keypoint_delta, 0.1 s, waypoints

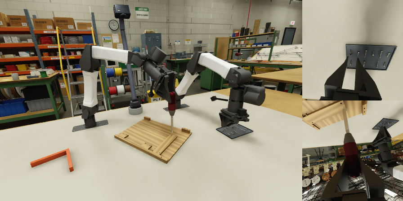R 81 201 580, 62 57 -54, 68 -4 74, 35. L 354 360 615, -2 100 -4, 98 3 20, 24. Camera 1161, -2 33 94, 100 5 0

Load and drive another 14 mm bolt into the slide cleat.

R498507507502495502490499487 L510504499504498511505501508
